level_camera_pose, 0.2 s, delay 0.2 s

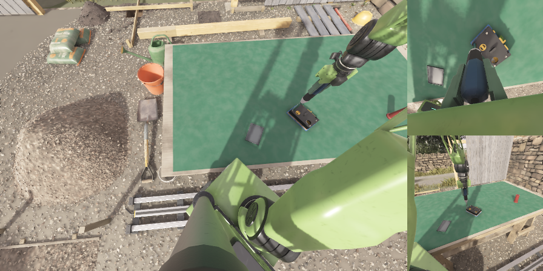R 517 521 422, 0 100 2, 99 0 10, 32. Base. Camera 713, 0 93 36, 100 0 0
R629630355500600502599500510032 B500500500

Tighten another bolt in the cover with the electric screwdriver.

R629631355500600501599500510000
